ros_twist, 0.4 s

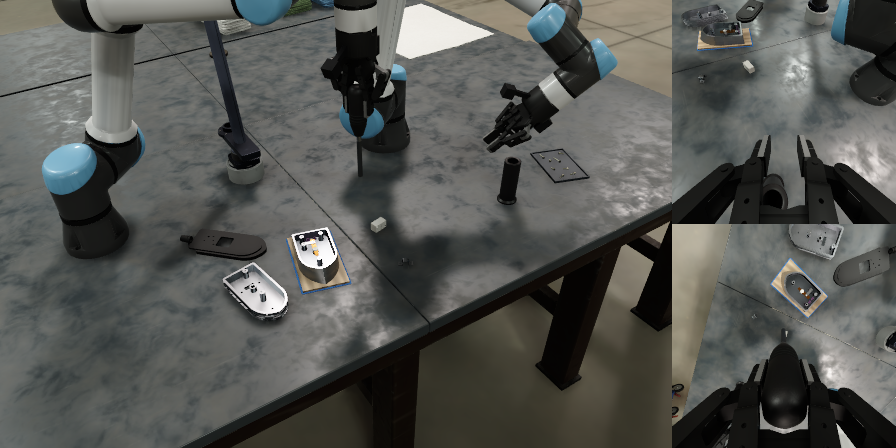R 432 113 362, 0 -1 -100, -90 -43 0, 35. L 449 474 170, -39 -59 -71, -87 48 8, 30. Camera 1306 -400 865, -70 36 -62, 49 87 -5

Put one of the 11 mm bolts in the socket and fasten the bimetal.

right_twist: {linear: {x: 0.002, y: 0.001, z: 0.002}, angular: {x: 0.00, y: 0.00, z: 0.00}}
right_gripper: {position: 0.000}
left_twist: {linear: {x: 0.008, y: 0.224, z: -0.044}, angular: {x: 0.51, y: -0.28, z: 0.09}}
left_gripper: {position: 0.024}
